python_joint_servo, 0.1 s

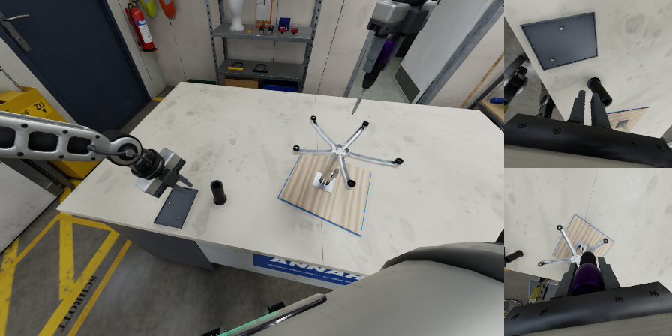R joints 116 59 -105 61 -82 103 2, 488 -477 386, 0 0 -100, 0 -100 0, 37. L joints 105 22 -139 96 -61 27 87, 457 68 129, 7 -36 -93, 59 -73 33, 12. Torso joints 464. Base. Head -18 50. Camera 113 -24 572, 61 -20 -77, -31 -95 0
right.servo_j([2.021, 1.023, -1.824, 1.070, -1.431, 1.792, 0.036])
right.gripper.move(0.037)
left.servo_j([1.841, 0.385, -2.432, 1.672, -1.073, 0.463, 1.526])
left.gripper.move(0.012)
torso.move(0.464)
base.move(0.000, 0.000, 0.000)
head.move(-0.313, 0.873)

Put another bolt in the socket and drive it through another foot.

right.servo_j([2.024, 1.040, -1.836, 0.965, -1.462, 1.796, -0.089])
right.gripper.move(0.027)
left.servo_j([1.827, 0.348, -2.441, 1.676, -1.230, 0.568, 1.992])
torso.move(0.462)
